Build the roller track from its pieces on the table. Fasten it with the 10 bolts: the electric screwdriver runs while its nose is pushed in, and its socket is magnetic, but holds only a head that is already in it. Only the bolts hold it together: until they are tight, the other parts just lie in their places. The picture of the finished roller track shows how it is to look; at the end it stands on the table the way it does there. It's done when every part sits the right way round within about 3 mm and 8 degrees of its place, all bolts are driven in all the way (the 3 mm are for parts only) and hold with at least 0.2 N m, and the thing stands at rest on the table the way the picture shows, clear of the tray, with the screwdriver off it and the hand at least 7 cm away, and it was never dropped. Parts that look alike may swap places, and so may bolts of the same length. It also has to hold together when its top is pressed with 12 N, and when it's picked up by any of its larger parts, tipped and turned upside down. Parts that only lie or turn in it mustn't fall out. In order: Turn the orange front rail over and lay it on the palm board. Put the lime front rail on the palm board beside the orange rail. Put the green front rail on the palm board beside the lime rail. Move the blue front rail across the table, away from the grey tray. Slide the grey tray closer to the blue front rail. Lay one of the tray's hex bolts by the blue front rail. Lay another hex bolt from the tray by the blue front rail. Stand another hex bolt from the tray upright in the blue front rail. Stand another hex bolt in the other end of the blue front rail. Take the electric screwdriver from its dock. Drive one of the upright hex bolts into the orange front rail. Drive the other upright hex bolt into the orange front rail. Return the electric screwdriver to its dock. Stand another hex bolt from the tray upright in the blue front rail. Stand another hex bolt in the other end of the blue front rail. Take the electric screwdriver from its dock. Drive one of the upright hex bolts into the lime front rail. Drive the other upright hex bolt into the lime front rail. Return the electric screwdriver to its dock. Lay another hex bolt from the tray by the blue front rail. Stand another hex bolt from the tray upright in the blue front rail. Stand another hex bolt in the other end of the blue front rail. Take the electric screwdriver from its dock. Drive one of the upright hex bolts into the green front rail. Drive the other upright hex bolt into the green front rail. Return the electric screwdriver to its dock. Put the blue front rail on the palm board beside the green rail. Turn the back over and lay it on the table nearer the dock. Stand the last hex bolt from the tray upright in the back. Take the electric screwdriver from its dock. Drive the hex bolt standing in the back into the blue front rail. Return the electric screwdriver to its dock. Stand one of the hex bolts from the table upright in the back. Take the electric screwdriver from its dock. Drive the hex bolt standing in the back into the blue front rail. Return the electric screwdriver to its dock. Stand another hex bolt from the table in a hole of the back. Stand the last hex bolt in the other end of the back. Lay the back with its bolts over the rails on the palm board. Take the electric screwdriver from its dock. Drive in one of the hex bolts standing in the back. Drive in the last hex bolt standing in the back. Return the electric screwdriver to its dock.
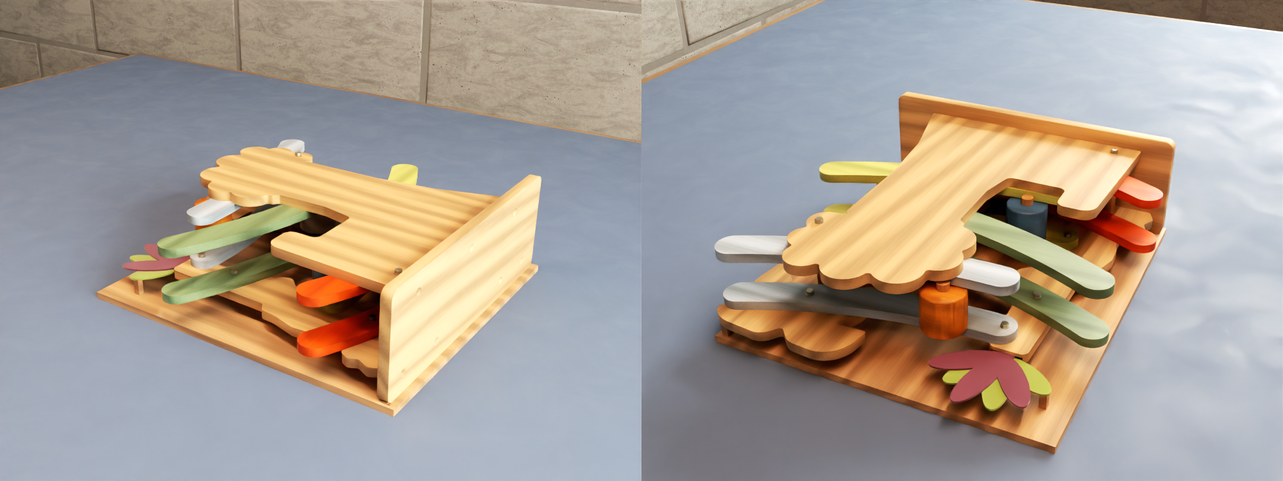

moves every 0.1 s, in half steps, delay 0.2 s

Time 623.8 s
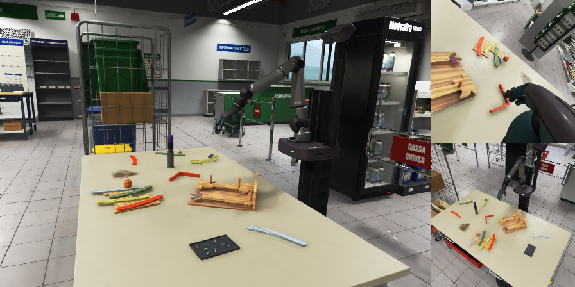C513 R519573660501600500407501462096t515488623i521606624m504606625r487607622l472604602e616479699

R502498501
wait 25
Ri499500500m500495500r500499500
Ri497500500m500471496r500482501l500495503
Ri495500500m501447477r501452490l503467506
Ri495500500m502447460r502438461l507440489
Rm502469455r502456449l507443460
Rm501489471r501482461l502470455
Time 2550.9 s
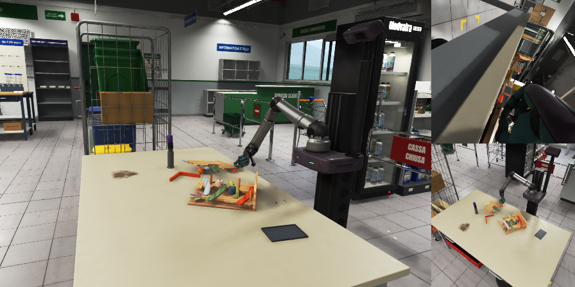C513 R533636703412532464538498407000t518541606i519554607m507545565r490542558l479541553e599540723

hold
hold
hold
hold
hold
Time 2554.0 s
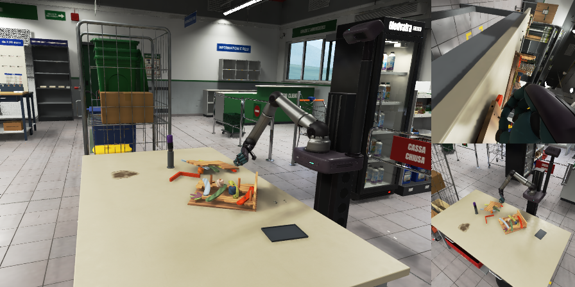C513 R533635703419548467537498407000t517541606i519554607m507545565r490542558l479541553e596532717

R504506501494500513500
R502504497496500509500
R501504496497500508500
hold
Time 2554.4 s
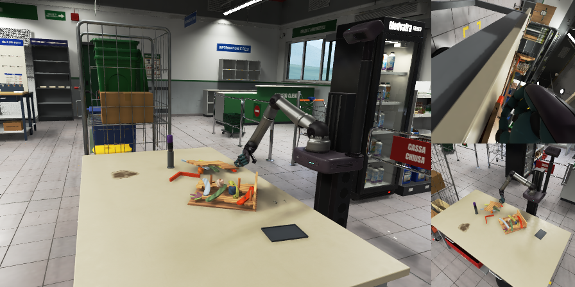C513 R534636704415540465537497407000t517541606i519554607m507545565r490542558l479541553e598536720

R499500497
R499500497501500503500
R499500497499500504500
R501500498498500506500
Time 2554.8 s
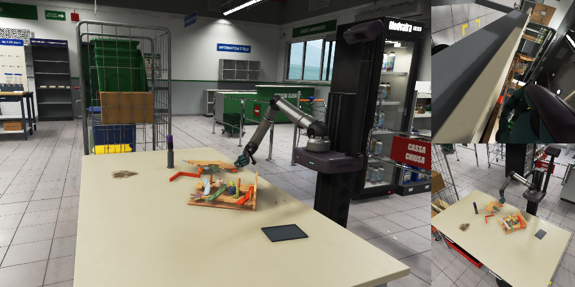C513 R534636703414538464537498407000t517541606i519554607m507545565r490542558l479541553e598537720

R501498498497500505500
R502498497497500505500t501503499
R502500497497500505500
R504500498498500506500
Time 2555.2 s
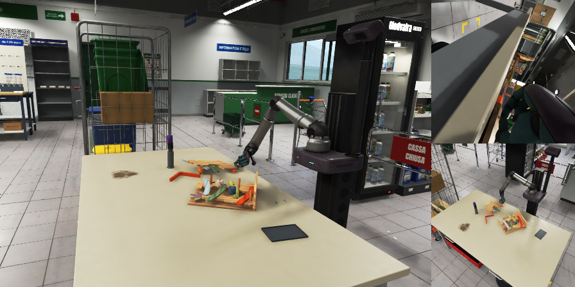C513 R534636703413535464538497407000t517541606i519554607m507545565r490542558l479541553e598538721

R503500499
R500498500
R497498501499500502500
R497500501
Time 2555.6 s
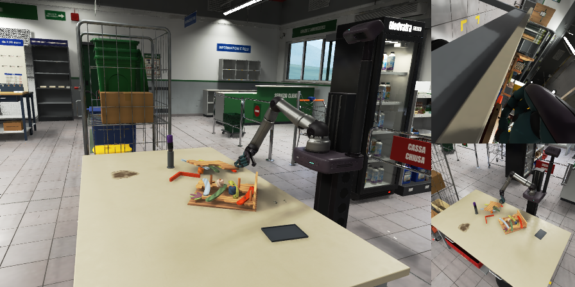C513 R534636703413532464538498407000t518541606i519554608m507545565r490542558l479541553e599539722

hold
hold
hold
R502500497
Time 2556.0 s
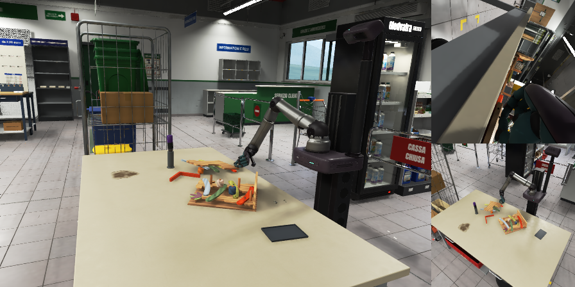C513 R534637703412532464538497407000t518541606i519554607m507545565r490542558l479541553e599540722

hold
hold
hold
hold
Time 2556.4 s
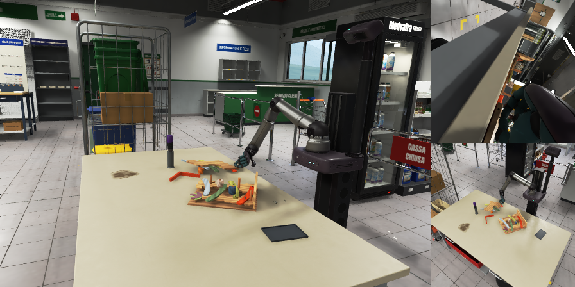C513 R534637703412532464538497407000t518541606i519554607m507545565r490542558l479541553e599540722

hold
Rt500503498
hold
hold
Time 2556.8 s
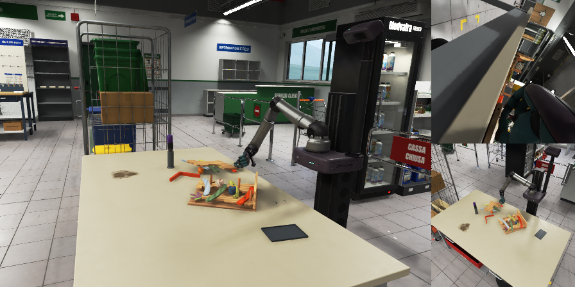C513 R534637703412532464538497407000t518541606i519554607m507545565r490542558l479541553e599540722

R501498498
hold
R503498499498500506500
R502500501496500514500e515520517
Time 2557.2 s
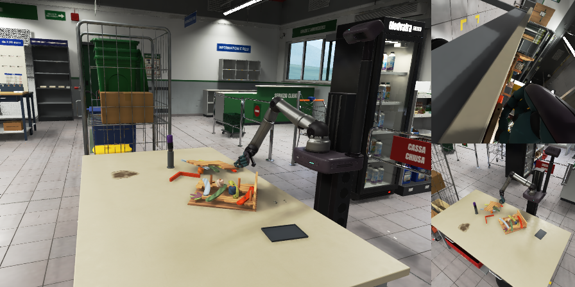C513 R534637703412532464538497407000t518541606i519554607m507545565r490542558l479541553e599540722

R503502502492500519500
R506502502491502521500
R504502501495502516500t500501499i500499499
R504500501496500509500t500499500i500501500
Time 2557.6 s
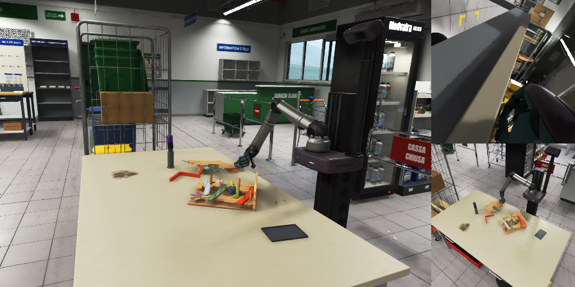C513 R534637703410524463538498407000t518541606i519554607m507545565r490542558l479541553e601542724

Rt500498500i500502500
hold
R501498498m500500501r500499501l500500501
Rt500498500i500502500
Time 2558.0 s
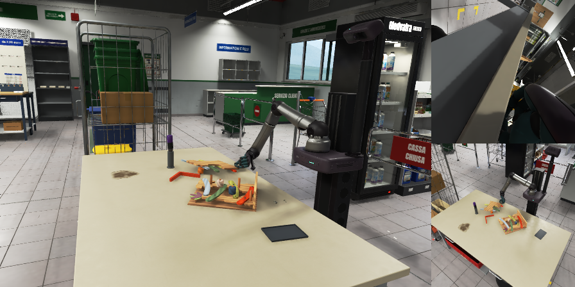C513 R534637703409518462538497407000t518539606i519555607m507545565r490542558l479541553e602546726

Rr500500501
Rt500498500m500499504r500500502l500499502
Rm500499505l500499504
Rt500496500i499503500m500500506r500500502
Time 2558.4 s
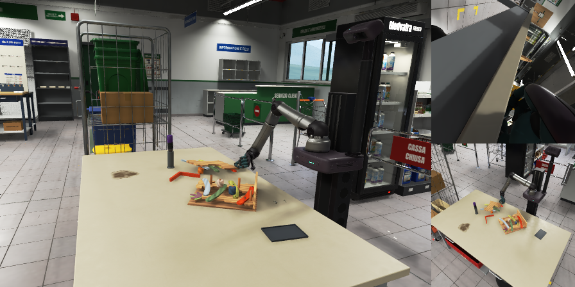C513 R534637703409518462538497407000t518538606i519557607m507544566r490542560l478540554e602546726

Rm500500505r500500502l501499503
Ri499503500m500500502r500500502l500500502
Rm500500502r500500502
Rr500500502l500500501
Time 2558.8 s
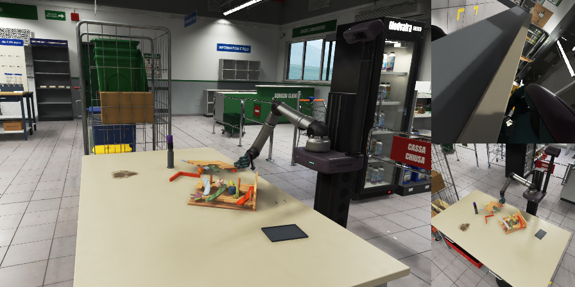C513 R534636703409518462538497407003t518534606i518560608m507544573r490542563l478539559e602546726

R501496498
R501492498501500498500r500499501
R504482501503500492500r500499501
R509472501506500487500t500499500
R512462503510500478500r500499501
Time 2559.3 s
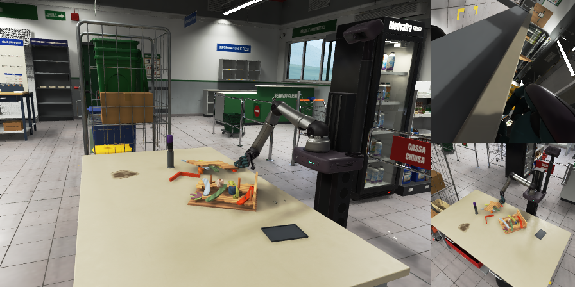C513 R534635703409519462538497407004t518534606i518561608m507544574r490541565l478539559e602544726

R512458503513500470500
R511462502513500470500
R507474500511500476500
R504486498
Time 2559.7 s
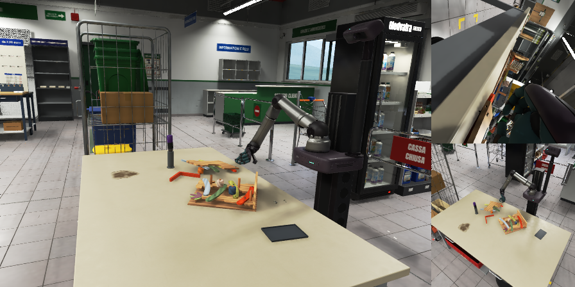C513 R536630704413535464537497407004t518533606i518561608m507544574r490540566l478539559e601532720

R503492499
R501496498501500498500
hold
hold
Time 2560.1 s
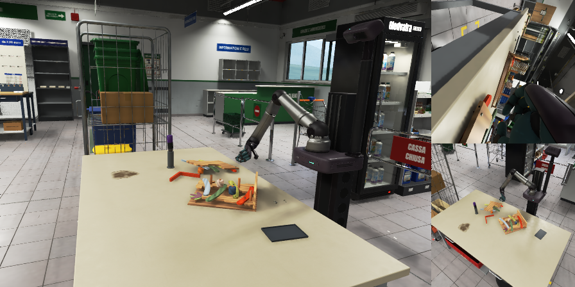C513 R537628704416541465537498407005t518533606i518561608m507544574r490540566l478539559e601528718

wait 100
Rt500499502i500502502m500500501
Rt500493509i498510511m499500511
Rt500478517i499525517m498514535
Rt501464516i502537514m497540547
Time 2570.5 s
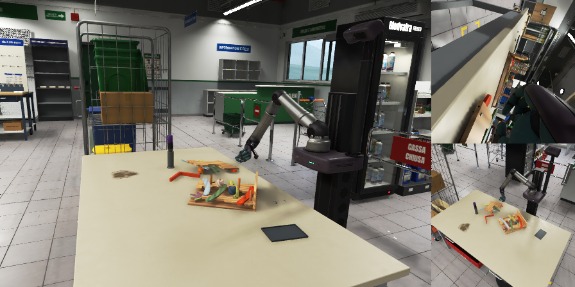C513 R537628704416541465537498407008t518531609i517564612m506543577r490540566l478539559e600528718

Rt500467509i506532505m499558537
Rt498477501m501549516
Rt497489498i505506499m502524502
Rm502510499
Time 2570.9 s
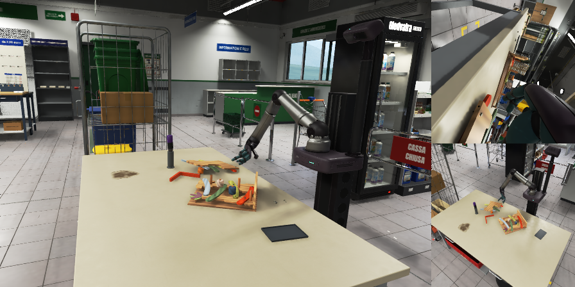C513 R537628704416541465537498407092t518493625i521604625m504597626r490540566l478539559e600528718

hold
Ri500501500
hold
hold
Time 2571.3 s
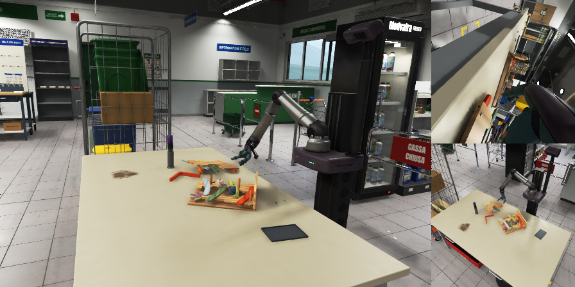C513 R537628704416541465537498407096t515488623i524606624m506607625r490540566l478539559e600528718

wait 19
R500494500497502498500
R497486501491504496500
R493476500483508493500
R487470501477512492500
R481464504470516487500e511504509
